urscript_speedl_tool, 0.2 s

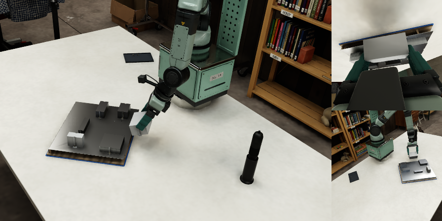R -24 821 1130, -47 88 6, -14 -1 -99, 87. Camera 1687, 4 57 82, 100 -7 0

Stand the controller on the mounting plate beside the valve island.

speedl(in_tool([-0.188, -0.058, 0.092, -0.03, -0.74, -0.04]), a=5)
rq_move(45)
